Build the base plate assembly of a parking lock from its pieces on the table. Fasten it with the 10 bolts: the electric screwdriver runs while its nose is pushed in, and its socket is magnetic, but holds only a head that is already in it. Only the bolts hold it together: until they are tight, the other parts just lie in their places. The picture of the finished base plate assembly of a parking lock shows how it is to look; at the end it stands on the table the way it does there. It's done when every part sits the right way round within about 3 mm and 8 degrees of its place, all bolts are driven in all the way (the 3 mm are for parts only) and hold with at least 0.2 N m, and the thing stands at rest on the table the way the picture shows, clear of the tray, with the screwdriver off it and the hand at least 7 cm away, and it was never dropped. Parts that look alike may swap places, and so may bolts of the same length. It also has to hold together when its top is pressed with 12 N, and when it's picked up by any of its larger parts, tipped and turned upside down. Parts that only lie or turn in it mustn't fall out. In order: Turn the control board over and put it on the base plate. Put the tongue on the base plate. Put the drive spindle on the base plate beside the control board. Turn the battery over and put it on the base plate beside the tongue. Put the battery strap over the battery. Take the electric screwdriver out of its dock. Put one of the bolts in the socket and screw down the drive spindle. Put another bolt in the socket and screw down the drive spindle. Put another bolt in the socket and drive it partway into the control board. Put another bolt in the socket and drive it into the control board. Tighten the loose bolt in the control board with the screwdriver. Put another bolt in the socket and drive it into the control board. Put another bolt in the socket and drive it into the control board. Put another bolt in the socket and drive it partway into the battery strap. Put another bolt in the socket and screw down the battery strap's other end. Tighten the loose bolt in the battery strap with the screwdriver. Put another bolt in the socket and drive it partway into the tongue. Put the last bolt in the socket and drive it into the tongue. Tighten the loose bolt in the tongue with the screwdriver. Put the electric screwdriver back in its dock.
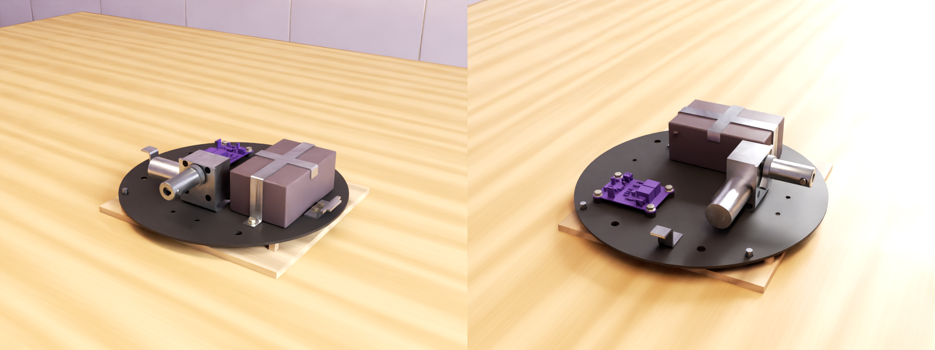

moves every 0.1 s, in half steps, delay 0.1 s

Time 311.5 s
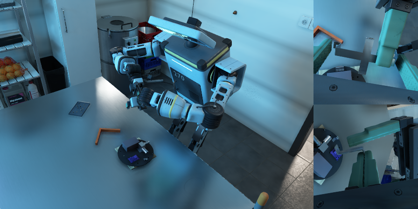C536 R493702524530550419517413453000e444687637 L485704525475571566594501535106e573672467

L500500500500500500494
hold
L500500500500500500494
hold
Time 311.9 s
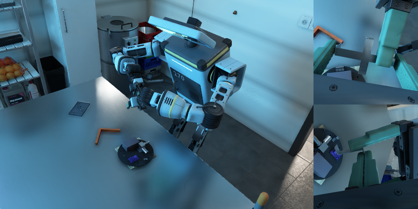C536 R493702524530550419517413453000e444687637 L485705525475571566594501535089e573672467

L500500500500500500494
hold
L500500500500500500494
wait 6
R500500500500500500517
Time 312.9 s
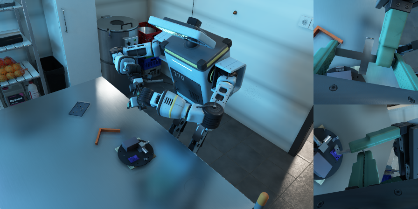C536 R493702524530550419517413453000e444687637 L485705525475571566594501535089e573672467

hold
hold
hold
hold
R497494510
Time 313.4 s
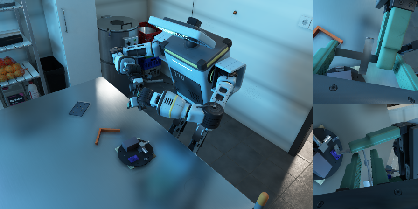C536 R493702524530550419517413453017e444687637 L485705525475571566594501535089e573672467

R492488523
R485476539
R480468550
R482472546
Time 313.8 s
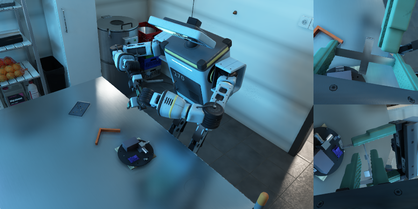C536 R491699528530550419517413453017e444685643 L485705525475571566594501535089e573672467

R488482534
R493492518
R498496504
hold
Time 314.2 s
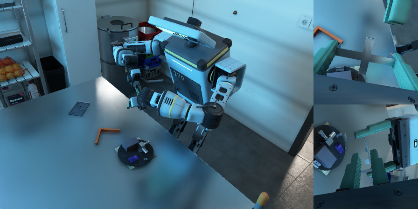C536 R488695536530550419517413453017e444682651 L485705525475571566594501535089e573672467

hold
hold
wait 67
R494502505503502500500 L499508496498498497500
R484502512510504500500e497482510 L497518492495496496500
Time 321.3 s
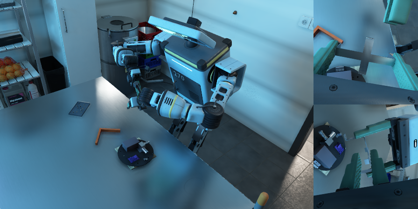C536 R488695536530550419517413453017e444682651 L485705525475571566594500535089e573672467

R469506526520508497500 L494538485488494494500
R455510539532512496500 L489558478482490489500
R439514551539516495500 L484576472476486485500e477492510
R426516561546520495500 L483590468472482483500
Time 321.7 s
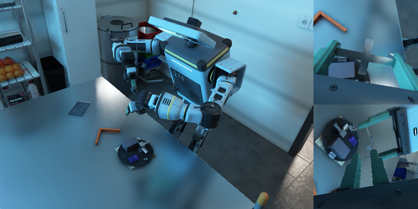C536 R482696541527561425512421440017e444677654 L484713522476577559592498539089e571672468

R418516567550522497500 L482596463470482483500
R418512567552524499500e500464510 L481596462468482484500
R418514567550526500500 L483594465470482487500
R415514569550528503500 L487590470474484489500e467510522
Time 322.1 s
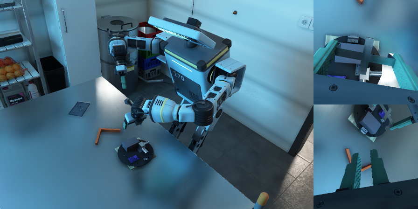C536 R463699557517585451496450413017e444670659 L479735514481592535585498553089e564672472

R415514569548528507500 L492576479481488492500
R418510567546528508500 L494558485486492495500
R426512561544528509500 L496542491492494496500
R437508553540524510500 L496522495
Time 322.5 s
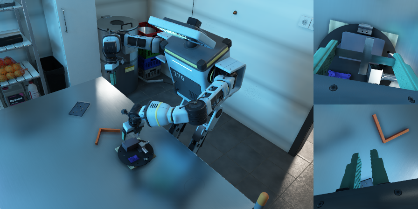C536 R445702572507598480477482404017e444666658 L478751509484596521580500560089e558675476

R452506539529518508500 L498508497
R468504527519512506500 L500502500
R484502515511508504500
hold
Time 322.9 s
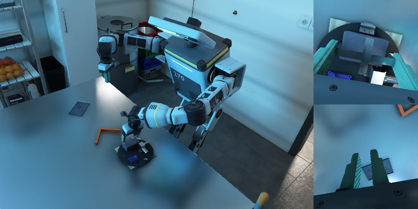C536 R436703580501600499466499406017e444664656 L477753509484597521580500561089e557677477

hold
R500502500
hold
hold
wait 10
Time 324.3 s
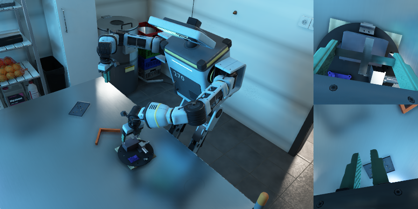C536 R436703580500600499465500406017e443664656 L477753509484597521580500561089e557677477

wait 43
L499504498498502501500
L499508496
L500510497
L500510500
L500510500
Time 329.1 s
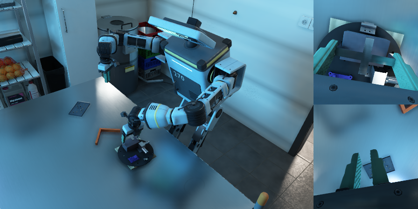C536 R436703580500600499465500406017e443664656 L477754508484597520580501560089e557678477

L500510500
L500510500
L500510500
L500510497
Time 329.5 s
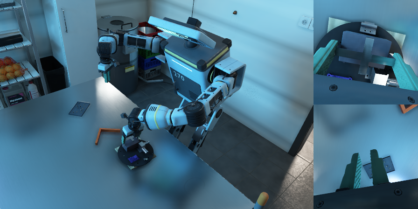C536 R436703580500600499465500406017e443664656 L477756509484597520580501560089e557679478

L500510497
L500510500
L498510501
L500512500
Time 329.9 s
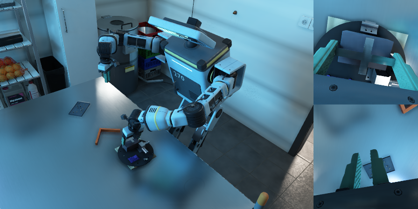C536 R436703580500600499465500406017e443664656 L477758508484597520580501560089e557680478

L500510500
L500506500
hold
hold
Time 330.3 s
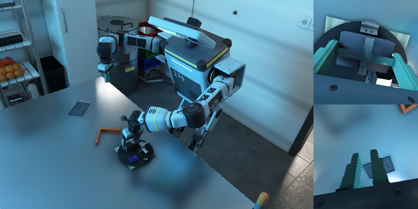C536 R436703580500600499465500406017e443664656 L477760508484597520580501560089e556682478

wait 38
L500502500
L500506500
L500510500
L499510498
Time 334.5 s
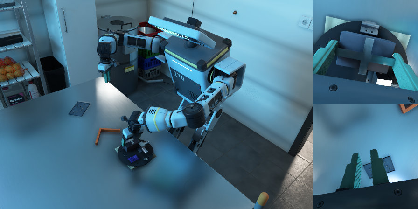C536 R436703580500600499465500406017e443664656 L477761508484597520580501560089e556682478

L500510500e497500502
L500510500
L500512500
L500512500
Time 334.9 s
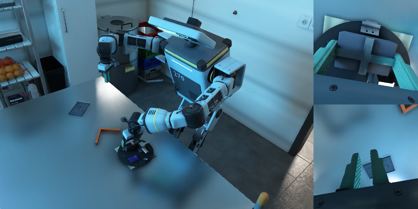C536 R436703580500600499465500406017e443664656 L477763508484597520580501560089e556683479

L500508500
hold
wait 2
L500500500
hold
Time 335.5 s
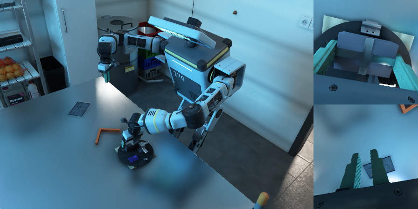C536 R436704580500600499465500406017e443664656 L477764508484597520580501560089e556683479

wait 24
L500502500
L501502502
hold
hold
hold
hold
hold
hold
hold
hold
hold
L500502500500500500514
L500502500500500500508
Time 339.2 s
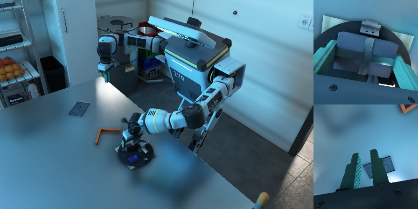C536 R436703580500600499465500406017e443664656 L477764508484597520580501560089e556683479

hold
hold
hold
L502494499
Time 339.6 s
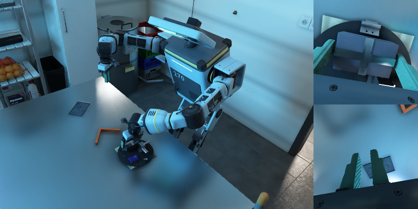C536 R436703580500600499465500406017e443664656 L477765508484597520580501560097e556683479

L503486498
L504470495
L505456494
L507440492
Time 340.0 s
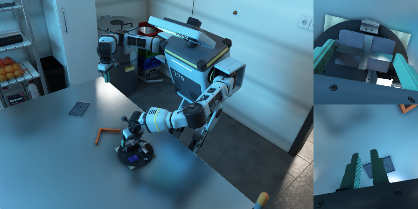C536 R436703580500600499465500406017e443664656 L478761508484597520580501560097e557682478

L505430494
L505438494e510462490
L505456496
L502478499
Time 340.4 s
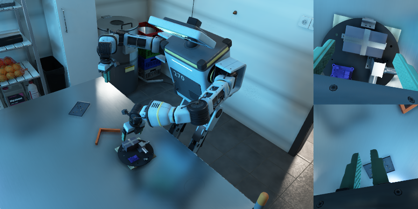C536 R436703580500600499465500406017e444663656 L479748506483597520580501560097e560674475

L502494499
hold
hold
hold
hold
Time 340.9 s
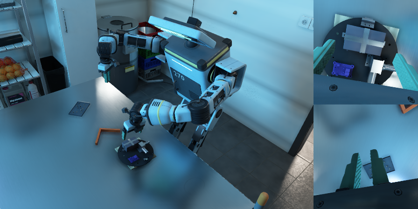C536 R436703580500600499466500406017e444663656 L479745506484597520580501560097e560672475

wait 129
L503498498500502500500
L513496490
L527490480497506500463
L546486468496510501500
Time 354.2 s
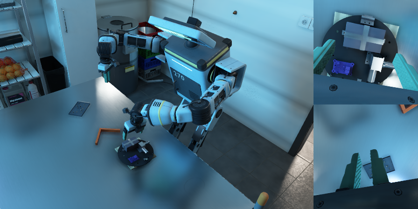C536 R436703580500600499465500406017e444663656 L480744505484597520581501559097e561672474

L560480457496510501500
L571476449497512500500e569478465
L577474442496516498500
L579478443494516499500
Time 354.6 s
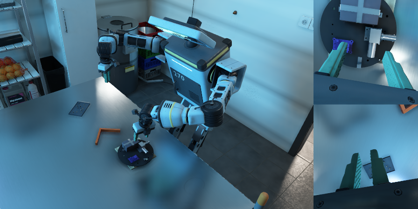C536 R436704580500600499465500406017e444664656 L495740495485597518586503551060e574669467

L579478443494514499500
L581478444496514498500e580482483
L579476443496516498500
L581478441494516499500
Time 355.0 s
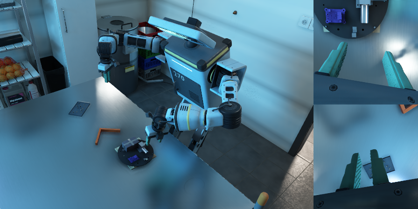C536 R436703580500600499466499406017e443664656 L512735482487598516591505541060e592665462

L581480441494514499500
L581480441494514499500
L579480443496516498500e576492505
L579480445496516498500
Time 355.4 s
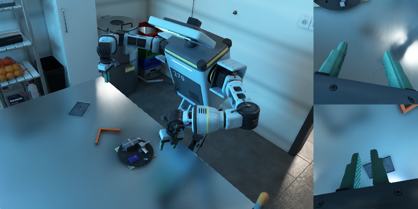C536 R436703580500600499465500406017e443664656 L528731471489598514595507531060e610664461

L578480444496514498500
L579480443496514498500
L578476441496516498500
L578478444496516498500
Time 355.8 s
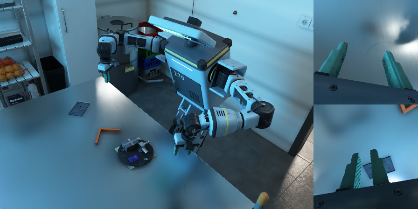C536 R436704580500600499465500406017e444663656 L545726458491599512598507520060e626664463

L579478443496514498500
L582476443493514498500
L582476443493516498500
L579478443496516498500
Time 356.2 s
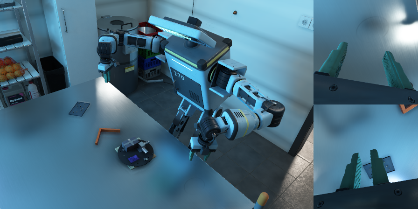C536 R436703580500600499465500406017e444663656 L564720444493599509600506507060e639665467

L577478442496514498500
L577478442496514498500
L575478443496516498500
L578478444496516498500
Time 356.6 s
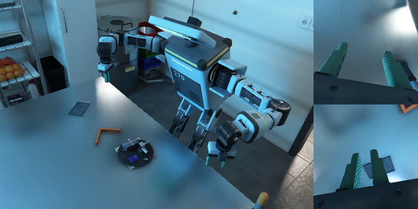C536 R436703580500600499465500406017e444663656 L579716433494600507600506497060e647665471

L579478443495514496500
L579478443496514495500
L578478441498516497500
L578478441496516498500
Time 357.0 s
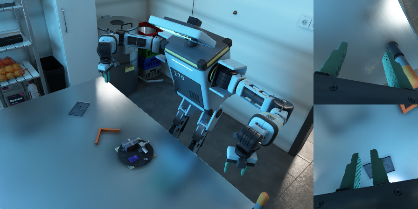C536 R436703580500600499465499406017e444663656 L598710419497600505599504484060e651666473

L581478441495516496500
L579476443495514496500
L573478447496514498500
L564482452496514498500
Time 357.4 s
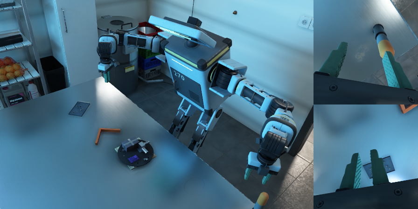C536 R436703580500600499465500406017e444663656 L614706408498600503596502474060e651665473

L549486463498510497500
L534490475498506497500
L515494486
L505498494
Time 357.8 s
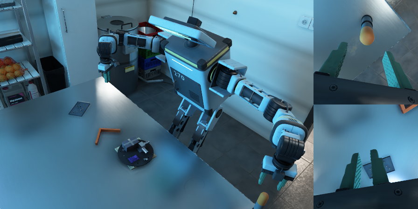C536 R436703580500600499465500406017e444663656 L625703399500600501594501466060e647664471

hold
hold
hold
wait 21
L500510500
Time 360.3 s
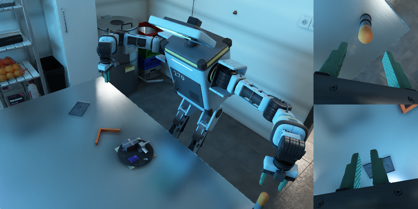C536 R436703580500600499465500406017e444663656 L625702399500600501594500466060e647664471

L500522500
L501540502500502500500
L501554502
L501562502
